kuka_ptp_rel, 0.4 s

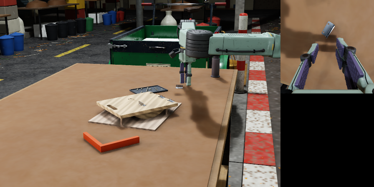R joints -26 92 87 106 87 93 -110, 662 -222 34, 0 1 -100, 50 -87 0, 40. Torso joints 591. Base. Camera 386 1511 483, 27 -92 -28, -96 -27 -2

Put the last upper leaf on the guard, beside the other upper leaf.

PTP_REL {A1 -0.01, A2 -0.05, A3 -0.03, A4 -0.45, A5 0.15, A6 -0.01, A7 17.50}
GRIP(29.9)
